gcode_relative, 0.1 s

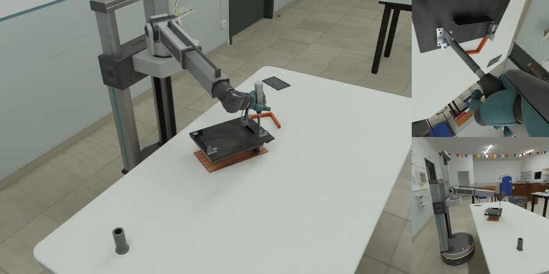R 759 -172 255, 71 69 -14, -67 59 -45, 0, tips 36 65 102, 19 31 73, 6 29 74, -8 26 70, -20 27 69. Base. Camera 1379 -1503 1103, -49 66 -57, 82 56 -4

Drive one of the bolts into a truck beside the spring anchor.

G91 G1 X4.3 Y-8.1 Z-0.2 A0.1 B0.5 C-1.0 S0.0
